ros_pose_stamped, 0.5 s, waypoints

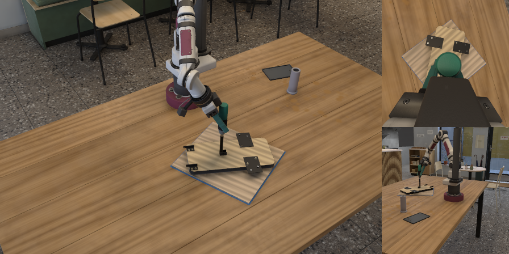R 387 -97 166, 17 46 -87, 94 -34 0, 30. Camera 1183 -754 1045, -63 42 -65, 55 83 0
pose: {position: {x: 0.3871, y: -0.0967, z: 0.1658}, orientation: {x: -0.793, y: -0.554, z: -0.209, w: 0.146}}
gripper: {position: 0.0296}

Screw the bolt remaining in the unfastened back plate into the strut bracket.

pose: {position: {x: 0.3861, y: -0.0963, z: 0.1652}, orientation: {x: -0.793, y: -0.554, z: -0.210, w: 0.144}}
gripper: {position: 0.0000}
